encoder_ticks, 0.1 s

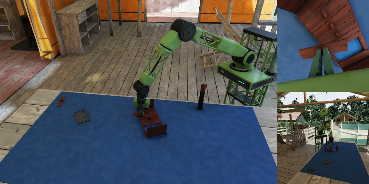R joints 1 59 85 0 35 -55, 982 -14 69, 0 0 -100, -82 58 -1, 7. Torso joints 727. Base. Camera 1506 1092 1097, -34 -76 -56, -90 43 -3
2057,2724,3019,2043,2447,1421,7,727,0,0,2048

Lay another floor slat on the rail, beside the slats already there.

2029,2720,3052,2046,2422,1339,0,727,0,0,2048
